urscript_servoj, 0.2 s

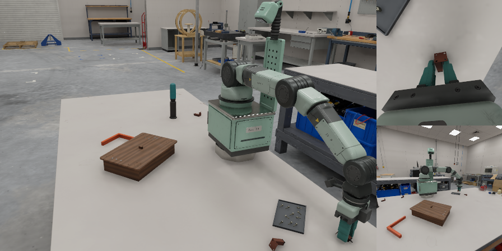R joints -91 82 5 42 -6 56 -9, -34 625 17, 0 0 -100, -97 -25 0, 23. Camera 673 1123 659, -33 -87 -37, -94 35 1
servoj([-1.5898, 1.4350, 0.0921, 0.7397, -0.1076, 0.9693, -0.1559])
rq_move(191)

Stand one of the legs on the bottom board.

servoj([-1.5910, 1.4381, 0.0902, 0.7392, -0.1091, 0.9700, -0.1542])
